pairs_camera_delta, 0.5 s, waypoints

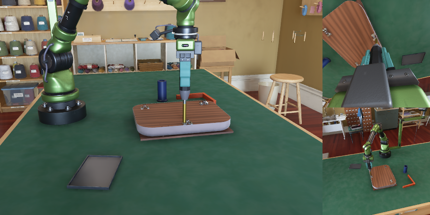R 70 -79 859, 2 95 32, -9 32 -94, 32. Camera 375, -1 -95 -32

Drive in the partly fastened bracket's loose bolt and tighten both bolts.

position x=+0 y=+2 z=+1 grip=-31
